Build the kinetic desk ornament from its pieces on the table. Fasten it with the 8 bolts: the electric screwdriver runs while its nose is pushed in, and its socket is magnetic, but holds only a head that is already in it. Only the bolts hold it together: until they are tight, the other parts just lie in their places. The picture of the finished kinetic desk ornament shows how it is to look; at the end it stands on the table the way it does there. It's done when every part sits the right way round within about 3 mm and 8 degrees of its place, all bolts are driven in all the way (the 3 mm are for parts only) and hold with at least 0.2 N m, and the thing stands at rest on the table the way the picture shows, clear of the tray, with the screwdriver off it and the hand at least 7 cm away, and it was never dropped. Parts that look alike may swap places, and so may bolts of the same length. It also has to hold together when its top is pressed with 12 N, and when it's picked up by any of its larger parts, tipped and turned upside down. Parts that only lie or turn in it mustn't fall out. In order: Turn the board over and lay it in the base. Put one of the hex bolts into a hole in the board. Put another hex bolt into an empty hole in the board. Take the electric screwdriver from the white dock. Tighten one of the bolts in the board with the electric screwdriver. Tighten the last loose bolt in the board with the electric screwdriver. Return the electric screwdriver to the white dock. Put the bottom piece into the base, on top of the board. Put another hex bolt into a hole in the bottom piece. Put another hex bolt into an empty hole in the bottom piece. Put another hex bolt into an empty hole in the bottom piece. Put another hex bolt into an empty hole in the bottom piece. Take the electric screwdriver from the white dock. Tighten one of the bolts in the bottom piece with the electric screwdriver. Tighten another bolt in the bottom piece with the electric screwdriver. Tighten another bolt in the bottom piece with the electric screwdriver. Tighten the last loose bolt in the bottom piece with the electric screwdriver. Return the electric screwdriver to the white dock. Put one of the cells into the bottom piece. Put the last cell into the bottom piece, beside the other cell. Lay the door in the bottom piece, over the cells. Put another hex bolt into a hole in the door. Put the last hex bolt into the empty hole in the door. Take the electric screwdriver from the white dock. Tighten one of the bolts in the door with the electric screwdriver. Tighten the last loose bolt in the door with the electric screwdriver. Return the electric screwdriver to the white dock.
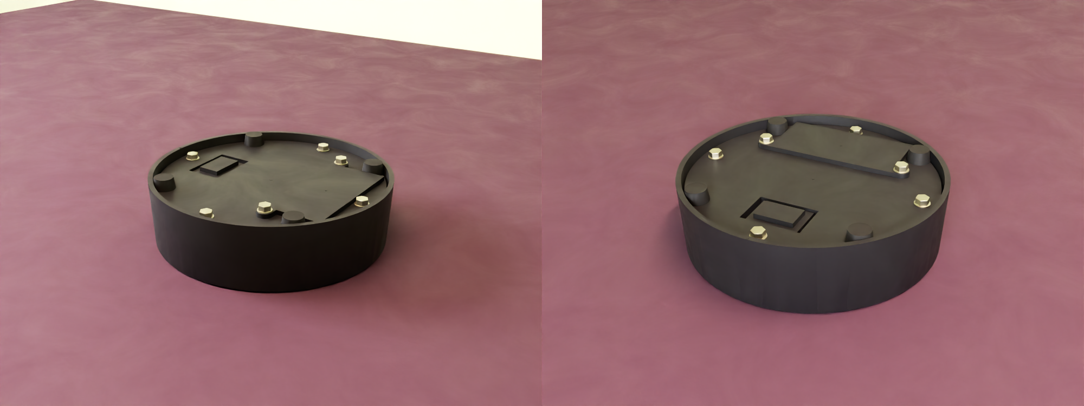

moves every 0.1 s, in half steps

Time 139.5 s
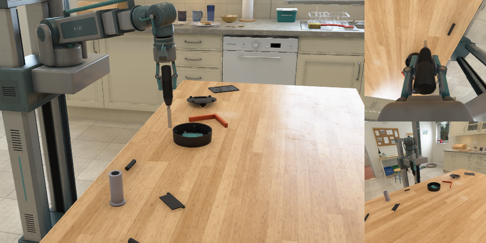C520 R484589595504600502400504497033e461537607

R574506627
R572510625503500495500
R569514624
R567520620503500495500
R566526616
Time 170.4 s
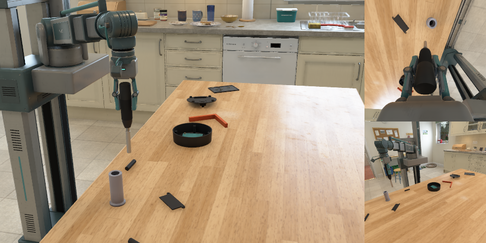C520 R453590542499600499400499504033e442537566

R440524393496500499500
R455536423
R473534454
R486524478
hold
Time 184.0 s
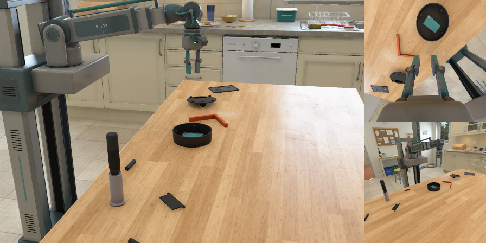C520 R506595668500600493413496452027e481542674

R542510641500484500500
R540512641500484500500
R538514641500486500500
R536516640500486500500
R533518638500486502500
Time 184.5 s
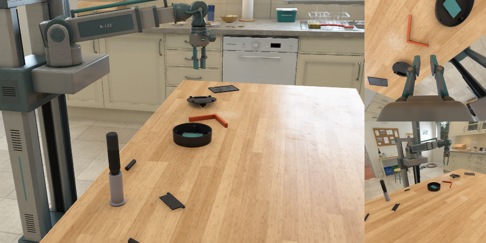C520 R513597695500600492418496443024e489544696

R531520637500484502500
R531524635500486502500
R530528633500486500500
R530532631500486500500
R528536629500486500500
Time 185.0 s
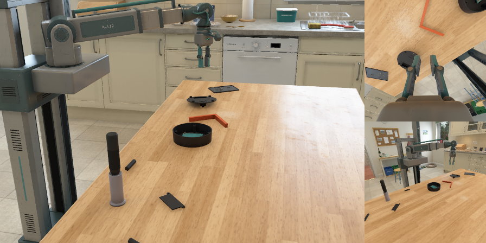C520 R519602720500600491423495436023e495548717

R525540626500486500500
R522542622500486502500
R522548618500488502500
R521552614500488502500
R522560608500488500500
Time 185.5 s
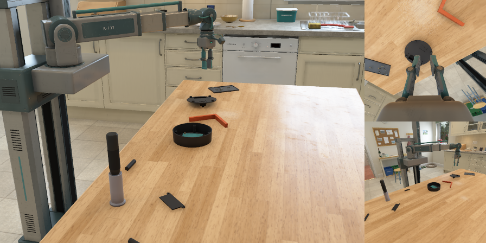C520 R524610743500600491429493430023e501555737

R519568604500488500500
R516576597500490500500
R515582591500492500500
R514586579500492500500
R515592568
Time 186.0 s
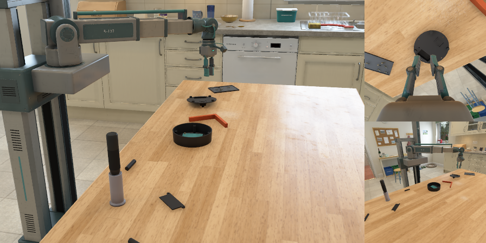C520 R527624761501599490434493425023e505567754

R512598553502494500500
R510604541
R505600528
R504588520500498500500
R502568510
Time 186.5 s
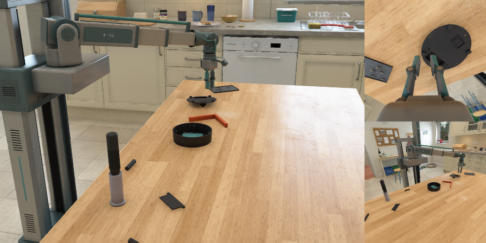C520 R529643769501600490436493423024e507583761

R501548504
R500528502
R500514500
hold
hold
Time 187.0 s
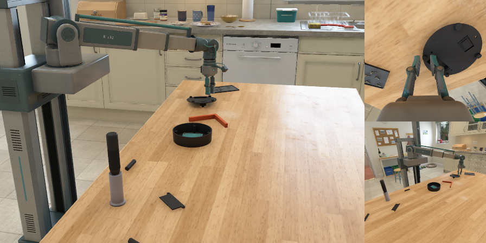C520 R529649770501599490436493423023e508588762

hold
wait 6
R500504500
R500510502
R500516502
R500518502
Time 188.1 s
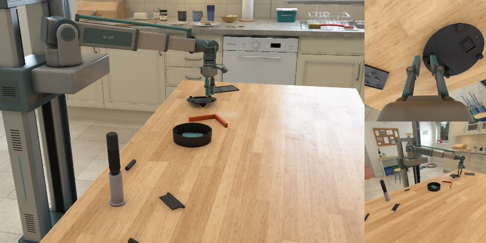C520 R529650770501600490436493423023e508589762

R500514500
hold
R500504500
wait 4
R500500500500500500476
hold
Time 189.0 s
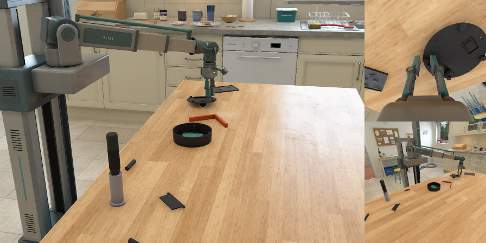C520 R529652770501600490436493423024e508591762

hold
hold
hold
hold
R500498500
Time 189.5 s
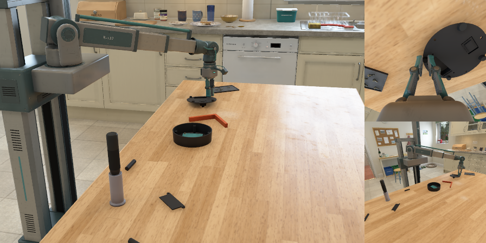C520 R529652770501600490436493423012e508591762

R498494500
R498488500
R498478500
R500470500
R500460502
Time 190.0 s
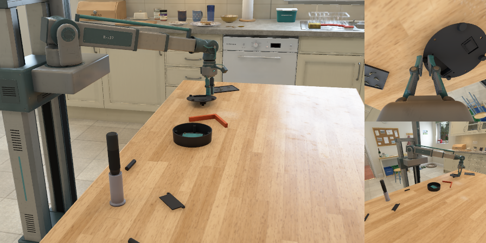C520 R529649770501600490436493423012e507588762

R498458502
R498468502
hold
R500492500
hold
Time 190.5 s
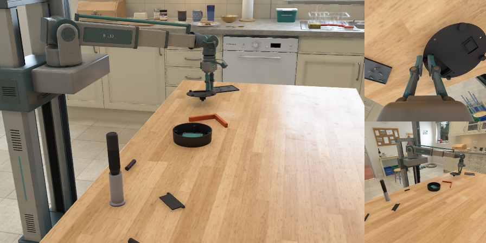C520 R529644770501600490436493423012e507584762

hold
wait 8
R500494498
R499474492
R498454478500502502500
R497436448
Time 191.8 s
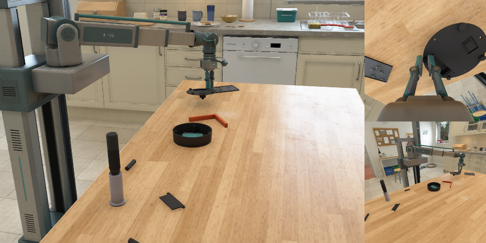C520 R529640768501600490436493423012e507581761

R493432416502504502500
R491438386502506500500
R488454368502508500500
R488468356502510500500
R485480352502510500500
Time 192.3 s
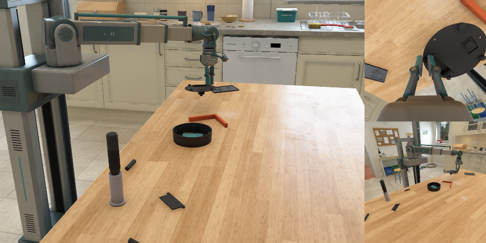C520 R527630746500600492433495426012e505572743

R485488350502510500500
R483492351502510500500
R485496350502510500500
R484496348502510500500
R484498348502510500500
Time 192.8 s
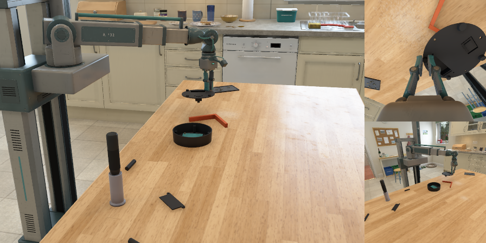C520 R524629718500600495428497431012e500570717

R484498348502510500500
R484500348502510500500
R484500348502508500500
R482502349502508500500
R482504349500510500500
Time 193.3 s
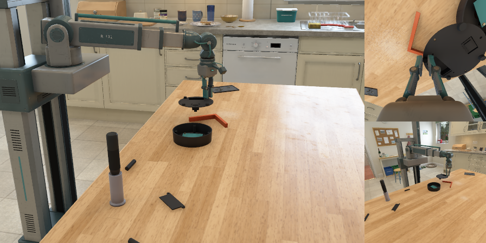C520 R521629690500600497424499435012e497570692

R481504349500510502500
R481504351500510502500
R482508355502510502500
R486518366
R490536390500506500500
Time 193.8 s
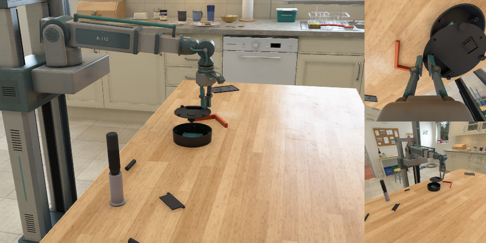C520 R518631662500600499420499439012e494571668

R493552420500504500500
R495556452
R496552478
R499542492
R500532498
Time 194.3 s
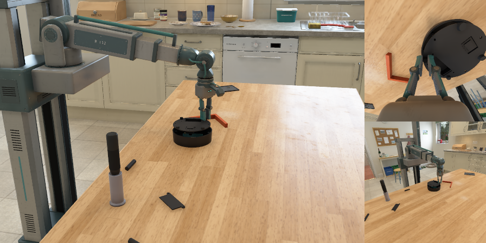C520 R517641655500600499420499441012e493579659

R502520500
hold
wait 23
R500500500
R500502500498502502500
R502508500
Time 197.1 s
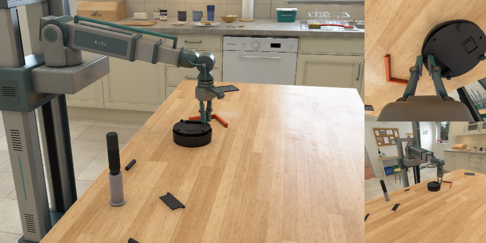C520 R517643655500600499419499441012e494581659

R502516500
R502516500
R500512498
hold
hold
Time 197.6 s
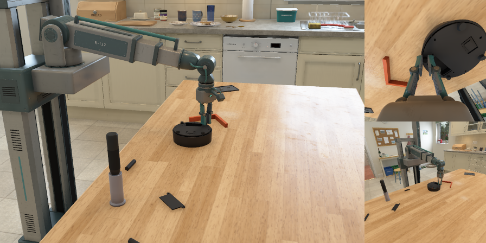C520 R518645654499600498419498441012e494583659

R500500500
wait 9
R500500500
R500504500
R500508500
R500510500
R500510498
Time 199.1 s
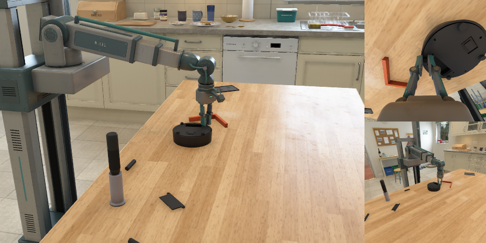C520 R518646654499600498419498441012e494584659

R500506498502500498500
R500504498503500495500
hold
hold
R498500500
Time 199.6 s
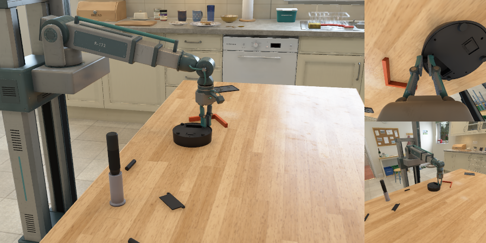C520 R518647654501600499419500441012e493585659

hold
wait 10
R500500500500500500514
R500500500500500500506
hold
hold
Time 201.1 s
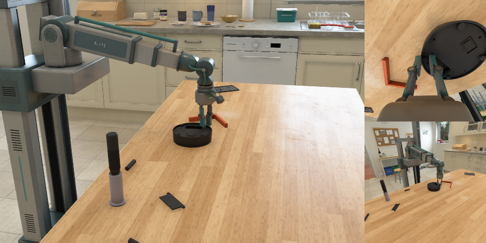C520 R518647654501600500419501441018e493585659

R500500500
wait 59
R500492502
R501472504
R504454522503498504500
R511444559504494509500
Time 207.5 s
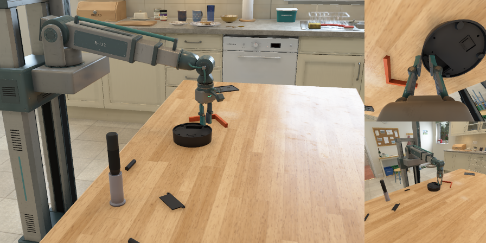C520 R518644655501600500419500441018e493583659

R518450598507492515503
R523468628510488519503
R524484642512488522503
R525496648512486522496
R526500652515488524500
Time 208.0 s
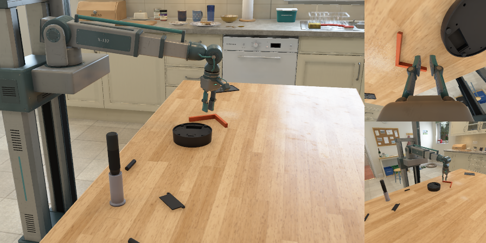C520 R522638677489599505424495436021e503578675

R526502656515486524500
R525500658515488524497
R527500660516488523500
R527498658516488523500
R526498656516488523500
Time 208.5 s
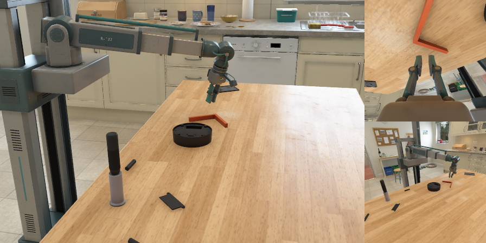C520 R527638706474596512430490429016e517580696

R524500654516488523500
R523500656516488521503
R523500656518488521503
R525498656518488521503
R525498656518488521494
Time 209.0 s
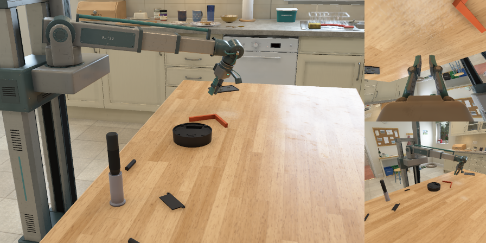C520 R531637735459589519438488422019e530583718

R526498656518488523500
R527500658518490521500
R528500655520490521504
R528498655520490521500
R528498655520490521500
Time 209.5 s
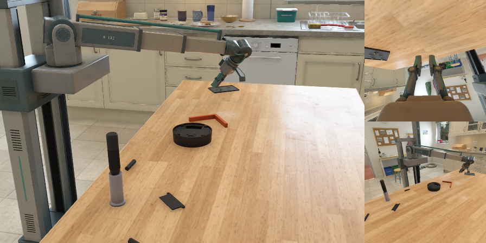C520 R536637764446580525446490417013e544588741

R528498655520490521500
R526500654520490521500
R526502654520492521500
R525504650520492521500
R525510646520492519500
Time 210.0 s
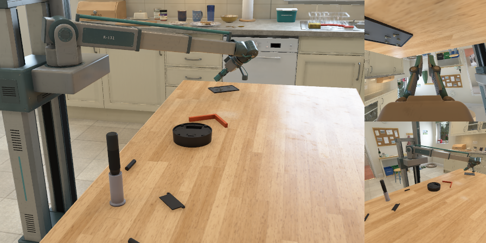C520 R542637793434568531452493412013e557594765

R526518640519492517500
R524530630517494517500
R522546618515494516500
R518560598513496514500
R513568569510498508500
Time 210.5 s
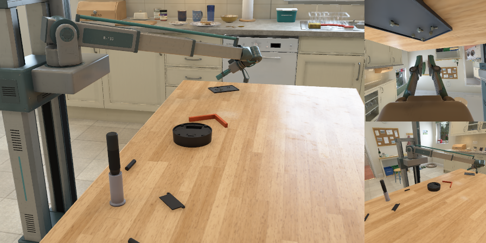C520 R546643817425557534457498410013e567606786

R506566542507500505500
R502554520
R501536508
hold
R500510500
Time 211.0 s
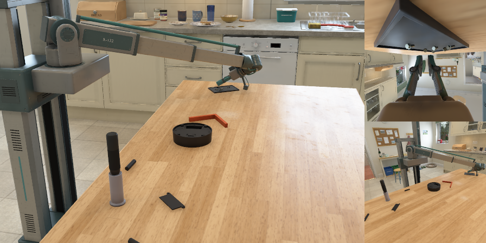C520 R547653823424555536457500410013e569616790

hold
hold
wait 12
R500502500
R500508498
R500516498500498500500
